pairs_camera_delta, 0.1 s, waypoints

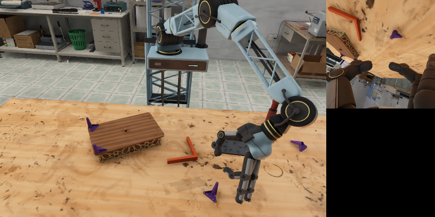R 191 179 718, -65 61 45, 33 77 -55, 40, tips 0 -33 158, 30 124 157, 0 31 160, -30 125 156. Camera 702, 2 -83 -56

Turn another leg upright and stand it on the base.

position x=-1 y=+2 z=+1 rotation rx=-12.4 ry=+18.9 rz=+7.1 grip=-1 thumb thumb_x=+0 thumb_y=+0 thumb_z=+0 index index_x=+0 index_y=-1 index_z=+1 middle middle_x=+0 middle_y=+0 middle_z=+0 ring ring_x=+0 ring_y=+0 ring_z=+0
